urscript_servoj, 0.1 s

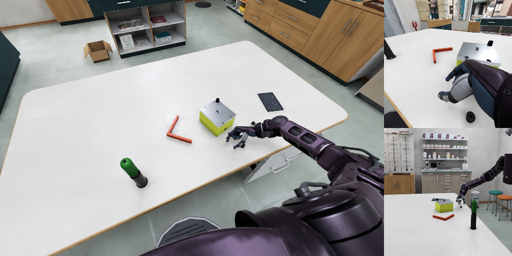R joints 9 61 -29 76 126 -53 -38, 400 -301 827, -23 62 -75, 94 34 0, 18, tips 12 19 105, 13 61 106, 5 37 62, -8 34 56, -18 33 50. Torso joints 714. Base. Head -18 54. Camera 120 -26 1426, 56 -18 -81, -31 -95 0
servoj([0.1491, 1.0722, -0.5118, 1.3210, 2.1920, -0.9311, -0.6651])
rq_move(199)
set_thumb([0.012, 0.019, 0.105])
set_index([0.013, 0.061, 0.106])
set_middle([0.005, 0.037, 0.062])
set_ring([-0.008, 0.034, 0.056])
set_little([-0.018, 0.033, 0.050])
set_torso([0.714])
set_base([0.000, 0.000, 0.0000])
set_head([-0.3158, 0.9411])

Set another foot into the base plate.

servoj([0.1390, 1.0609, -0.5070, 1.3086, 2.1981, -0.9362, -0.6842])
rq_move(198)
set_thumb([0.013, 0.019, 0.105])
set_index([0.013, 0.060, 0.106])
set_middle([0.005, 0.037, 0.061])
set_ring([-0.008, 0.033, 0.055])
set_base([0.000, 0.000, -0.0001])
